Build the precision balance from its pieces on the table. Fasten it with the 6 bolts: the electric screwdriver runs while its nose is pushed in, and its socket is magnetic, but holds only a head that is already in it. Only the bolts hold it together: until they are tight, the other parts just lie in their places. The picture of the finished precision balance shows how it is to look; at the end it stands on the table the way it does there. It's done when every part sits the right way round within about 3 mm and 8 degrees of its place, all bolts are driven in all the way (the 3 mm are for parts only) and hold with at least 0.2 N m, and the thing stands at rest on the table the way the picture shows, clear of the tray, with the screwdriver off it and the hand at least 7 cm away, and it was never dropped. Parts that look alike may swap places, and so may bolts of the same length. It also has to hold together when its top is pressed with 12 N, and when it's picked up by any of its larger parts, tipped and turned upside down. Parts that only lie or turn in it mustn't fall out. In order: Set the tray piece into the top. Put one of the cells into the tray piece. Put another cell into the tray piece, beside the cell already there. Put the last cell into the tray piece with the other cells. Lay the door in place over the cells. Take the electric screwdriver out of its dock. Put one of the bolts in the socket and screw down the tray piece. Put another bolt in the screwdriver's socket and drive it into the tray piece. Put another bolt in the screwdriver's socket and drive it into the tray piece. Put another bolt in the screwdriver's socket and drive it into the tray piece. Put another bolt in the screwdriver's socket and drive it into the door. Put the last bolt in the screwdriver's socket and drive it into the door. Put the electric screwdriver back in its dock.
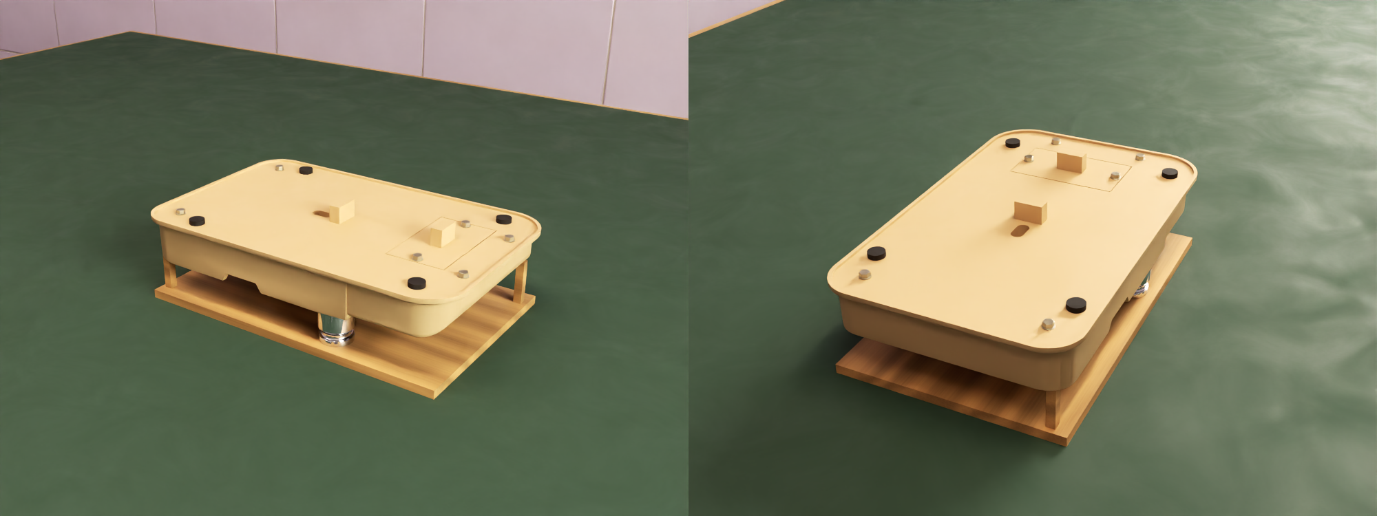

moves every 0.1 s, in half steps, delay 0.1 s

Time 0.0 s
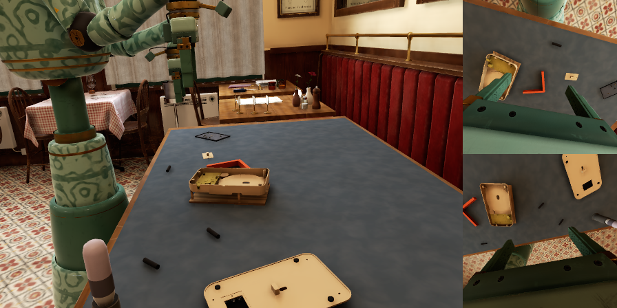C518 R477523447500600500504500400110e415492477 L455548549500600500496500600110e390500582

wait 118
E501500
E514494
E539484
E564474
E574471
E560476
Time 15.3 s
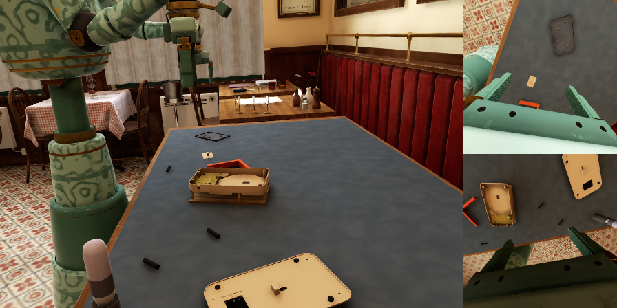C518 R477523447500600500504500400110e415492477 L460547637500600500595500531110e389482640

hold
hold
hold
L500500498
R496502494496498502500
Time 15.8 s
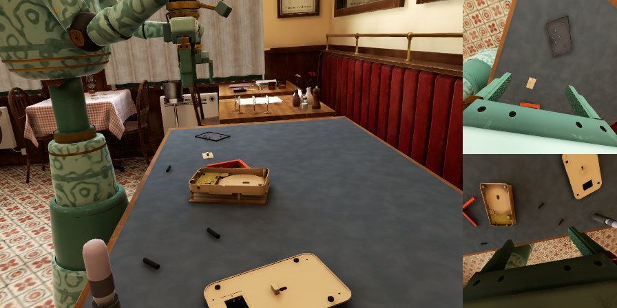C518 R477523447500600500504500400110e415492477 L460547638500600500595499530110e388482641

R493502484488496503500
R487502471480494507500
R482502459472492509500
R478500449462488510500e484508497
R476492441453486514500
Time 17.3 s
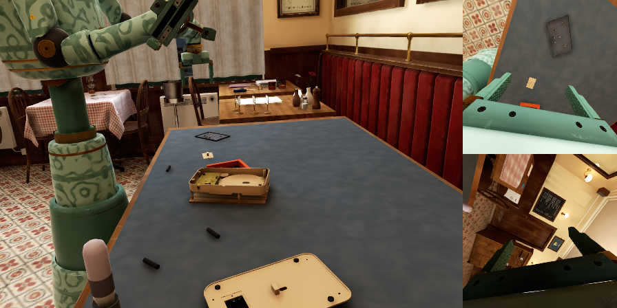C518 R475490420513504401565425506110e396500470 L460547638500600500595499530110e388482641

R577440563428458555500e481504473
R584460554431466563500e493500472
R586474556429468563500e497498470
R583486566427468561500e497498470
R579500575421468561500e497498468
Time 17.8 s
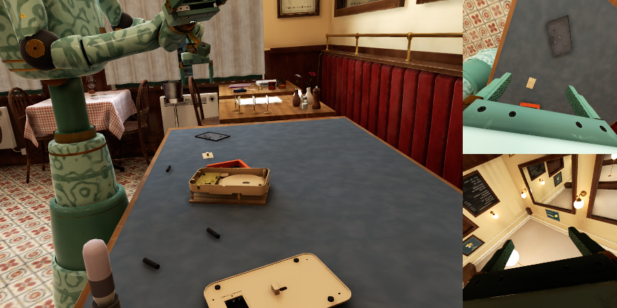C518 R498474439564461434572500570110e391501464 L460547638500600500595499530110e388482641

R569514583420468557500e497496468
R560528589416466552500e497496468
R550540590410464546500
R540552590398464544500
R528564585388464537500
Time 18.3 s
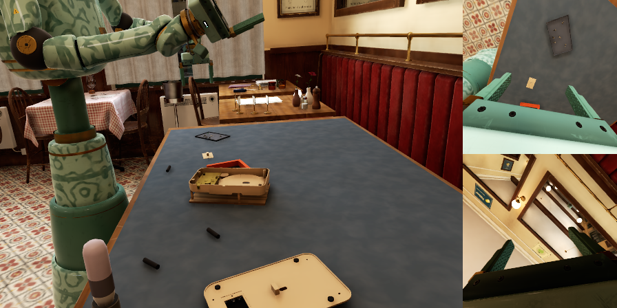C518 R514481463594469489532580550110e391500456 L460547638500600500595499530110e388482641

R513578575385460531500
R499590560385456527500e510482446
R484602543387454523500e512480448
R471604525393450519500e510480452
R460606506395446518500e512480454
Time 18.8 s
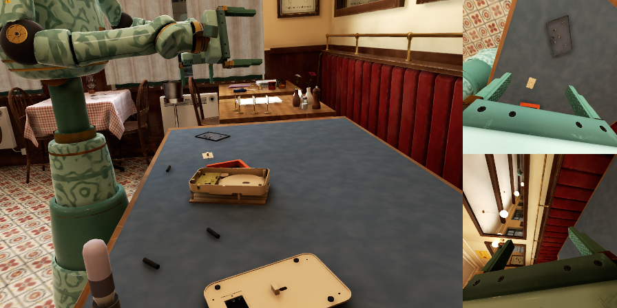C518 R516502479593506535507593465110e393496445 L460547638500600500595499530110e388482641

R450604488401444516500e512480456
R443600472407442514500e510478458
R438592455415440514500e510478462
R434580441423440517500e510478464
R433570431429440519500e509478466
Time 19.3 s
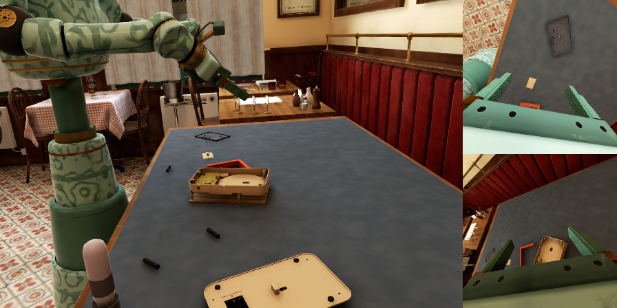C518 R500532473561563548538529412110e395491434 L460547638500600500595499530110e388482641

R435558425435442519500e509478470
R437546423443444518500e509480474
R439536419449446520500e507482476
R443526420455450520500e507482478
R449516424461454520500e507484480
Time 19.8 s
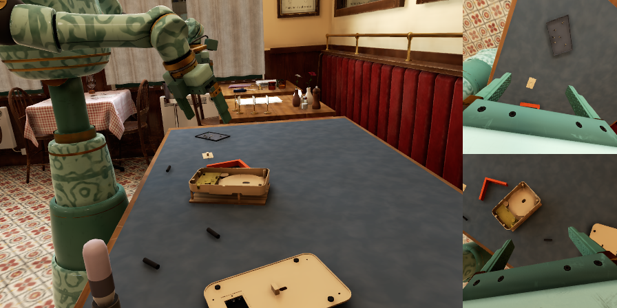C518 R483546453527592528578496437110e397486426 L460547638500600500595499530110e388482641

R455508430465460519500
R461504436471464519500e505486484
R466500445477468517500
R472498455481474513500e502492492
R478496463486480511500
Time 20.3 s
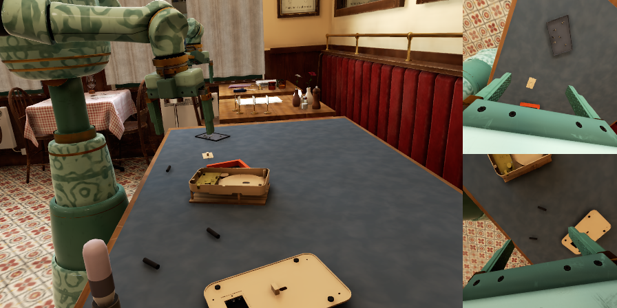C518 R472548435506600507595497469110e398482421 L460547638500600500595499530110e388482641

R485498473490486510500
R491498484494492506500
hold
hold
hold
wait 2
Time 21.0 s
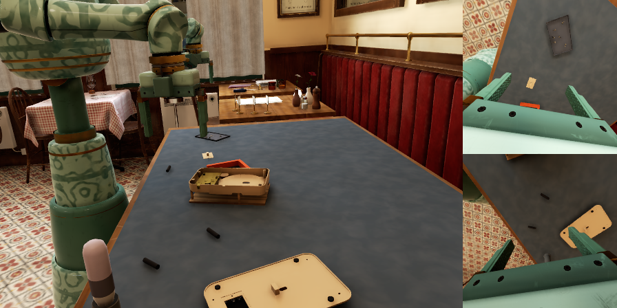C518 R469547430500600500598500478110e398480419 L460547638500600500595499530110e388482641

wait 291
B500496500
B500489500
B500481500
B500474500
B500467500
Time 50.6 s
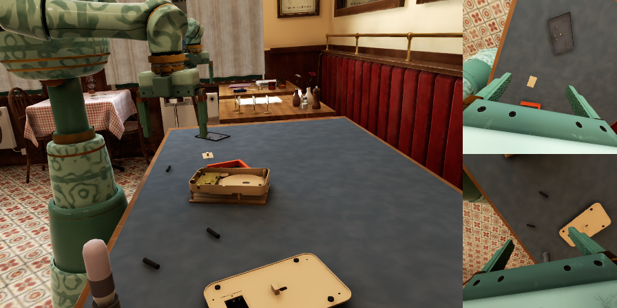C518 R469547427500600500598500478110e398480415 L460547634501600500595499530110e388482636

B501461499
B501456499
R500500498 B500452500
B500451500
B501450499
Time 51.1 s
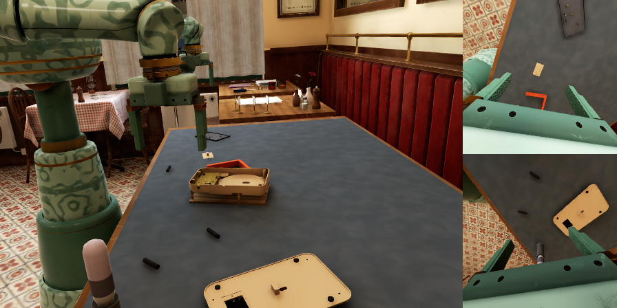C518 R470547404500600500598500478110e399480393 L462547612500600500596499530110e390482614

B501451499
B500454500
B500457500
B500462500
B500469500
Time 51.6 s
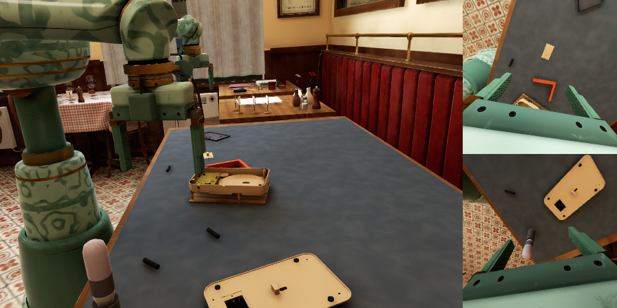C518 R471547378500600500598500478110e400480367 L463547585500600501596499529110e391482589

B500476500
B500484500
B500492500
hold
hold
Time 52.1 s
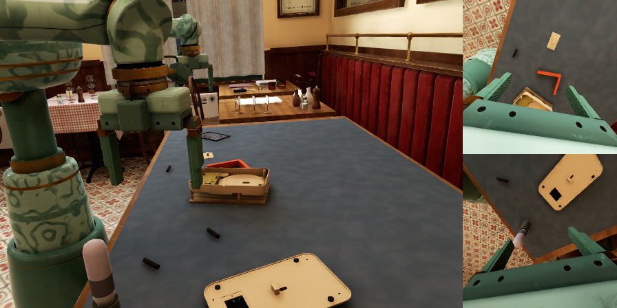C518 R471548366500600501598500478110e401480356 L463547574500600501596499529110e392482577

hold
hold
hold
hold
hold
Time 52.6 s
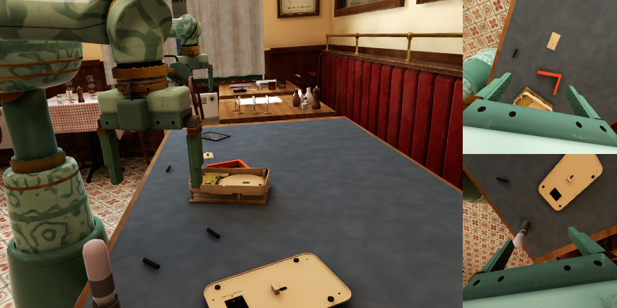C518 R471547367500600500598500478110e401480356 L463547574500600501596499529110e391482577

hold
hold
hold
hold
hold
hold
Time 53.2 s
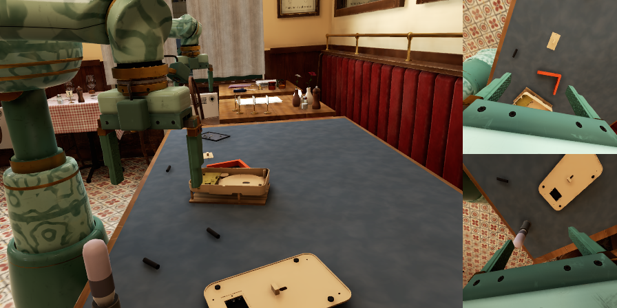C518 R471547367500600500598500478110e401480356 L463547574500600500596499529110e392482577

R500498500 L500498500
Re500510494 Le500510506
hold
Re498514490 Le498516508
Re500514490 Le500516510
Re500518490 Le500518512
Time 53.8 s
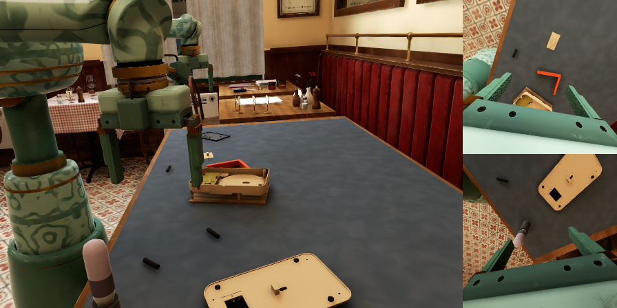C518 R471547367500600500598500478110e400482354 L463547574501600500596499529110e391484579

Re500516490 Le500516512
Re500518488 L500498500e500520510
R500498500e501520486 Le500522512
Re503520486 Le501522514
Re503522486 Le501522514
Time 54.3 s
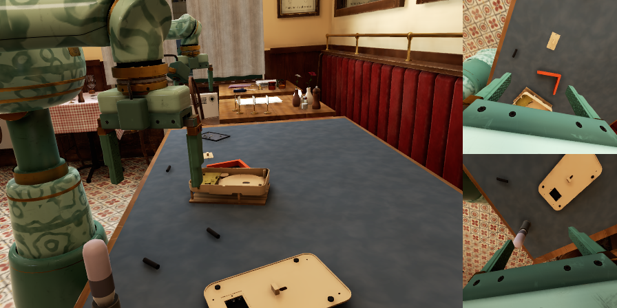C518 R471547367500600500598500478110e400487351 L463547574501600501596499529110e391489582

Re503522486 Le503522516
Re505522484 Le503522516
Re505520482 Le503522518
Re505522482 L500498500e505522518
R500498500e507522482 Le505522518
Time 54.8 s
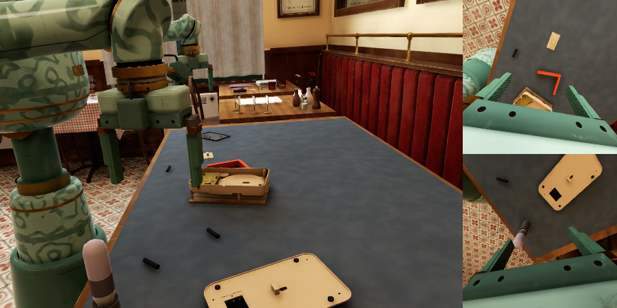C518 R471547367500600500598500478110e401493347 L463547574501600501596499529110e392495586

Re507520482 Le505520518
Re507520482 Le507518518
Re509518482 Le507518518
Re509518482 Le507518520
Re509518484 Le507516520
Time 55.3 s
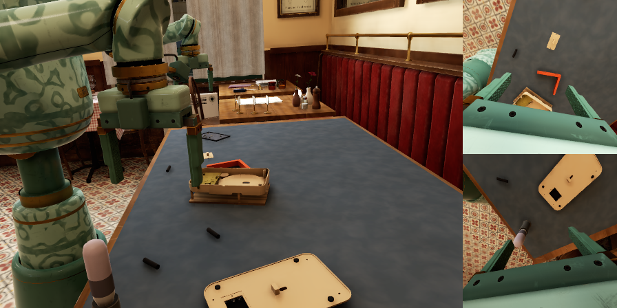C518 R471547367500600500598500478110e403499342 L463547574501600501596499529110e393501591

Re509518484 Le507516518
Re509516484 Le509514518
Re509514486 Le507512516
R498500500e509514486 Le507512516
Re506514488 Le507512514
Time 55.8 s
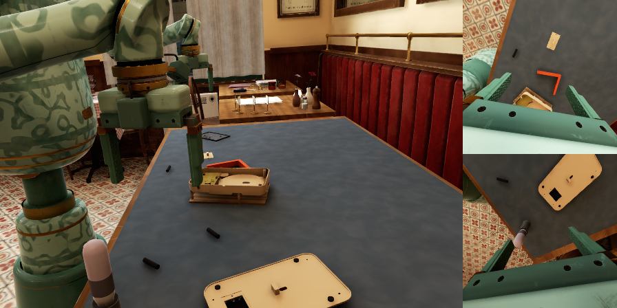C518 R471547367500600500598500478110e405503338 L463547574501600501596499529110e395505596

hold
Re508510490 Le506510512
Re508514488 L498502500e508512512
Re508516488 Le507514514
R502500498
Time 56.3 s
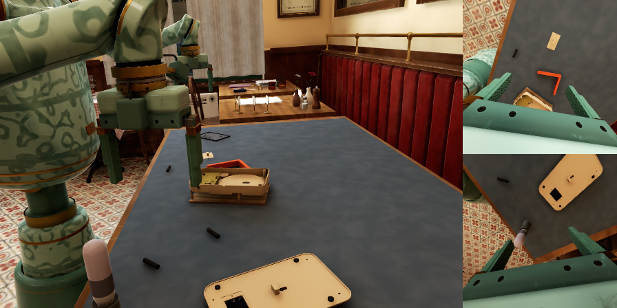C518 R471547367500600500598500478110e407506336 L463547574501600501596499529110e397508599

R500500500e506510492 Le506508508
hold
Re506510494 Le506510508
hold
R500504500
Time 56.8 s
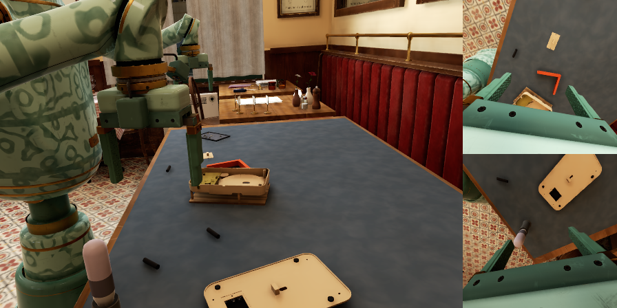C518 R471547367500600500598500478110e408508334 L463547574501600501596499529110e398509601

Re504506496 Le504506504
L498504500
hold
hold
L498500500
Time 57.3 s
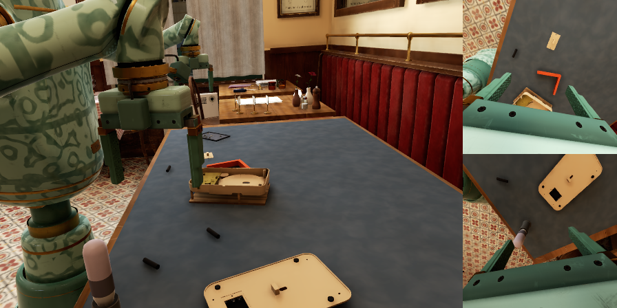C518 R472547367500600500598500478110e409510333 L464547574501600501596499529110e399511602

hold
hold
hold
hold
hold
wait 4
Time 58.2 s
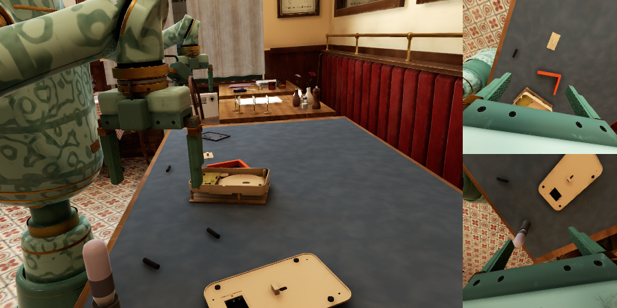C518 R471547367500600500598500478110e409510333 L463547574501600500596499529110e399511602

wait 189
R502500502500498500500
R514506509500490500500
R529516515500484498474
R543530520500480498500
R553542522500476498460
R561556528500474496480
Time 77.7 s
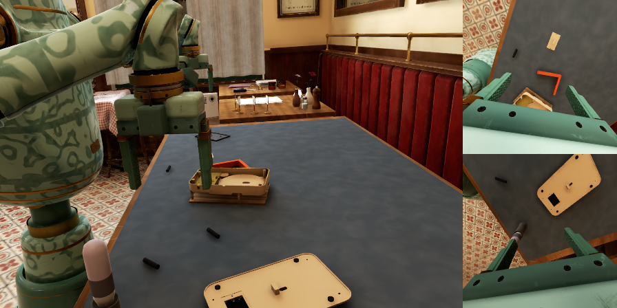C518 R477551370500600501599500488084e415516337 L463547574501600501596499529110e399511602

R567566531500476496477e550582562
R565574529500478496500
R563578529500478494483
R559580528498480494500
R557580528498480496494
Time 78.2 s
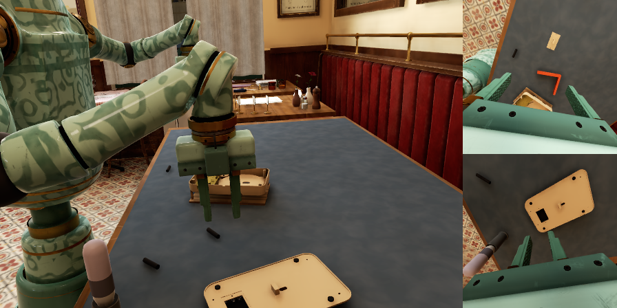C518 R495569377503600502599497511030e427536354 L464547574501600501596499529110e399511602

R559580528498480496500
R557580524498480494500
R549572520498484494500
R539562516498488496500
R528552511498490496500
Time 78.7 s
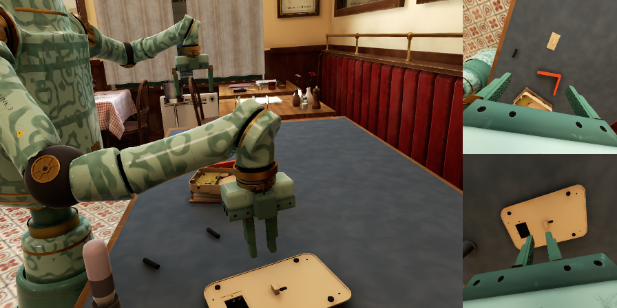C518 R510590384504600502596495528024e436544373 L463547574500600501596499529110e399511602

R518540505
R508524502500498498500
hold
hold
hold
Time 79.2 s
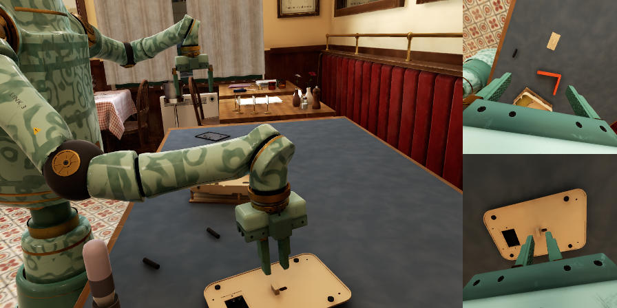C518 R514599386505600502594495533024e439544377 L463547574501600500596499529110e399511602

hold
hold
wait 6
R498506498
R496518496
R496530494
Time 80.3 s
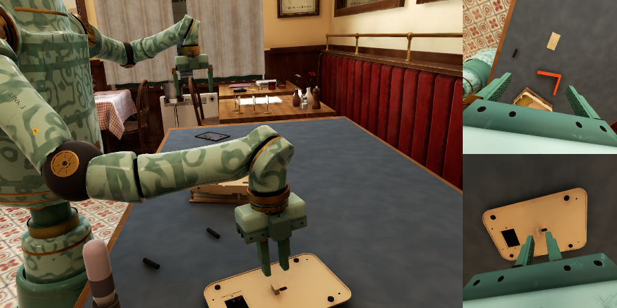C518 R514600386505600502594494533024e439544377 L463547574501600500596499529110e399511602

R498536496500500498500
R498534496
R498528498
R498518500
R500512500
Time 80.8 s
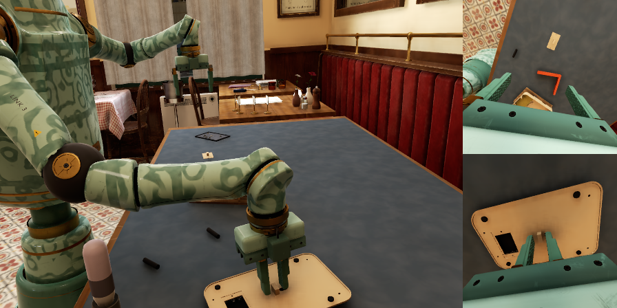C518 R513609385506600502594494533024e438546378 L463547574501600500596499529110e399511602

R500506500
hold
hold
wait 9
R500500500500500500476
hold
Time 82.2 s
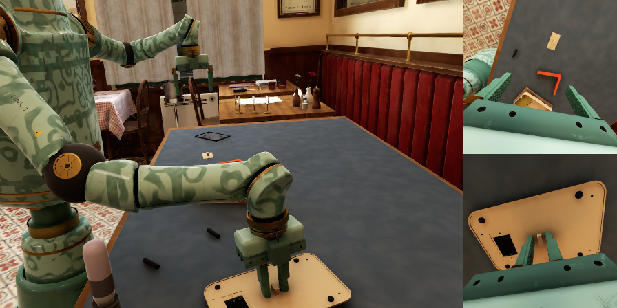C518 R513610385506600502594494533024e438546378 L463547574501600500596499529110e399511602

hold
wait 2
R500496500
R500490502
R500480502
R498472502
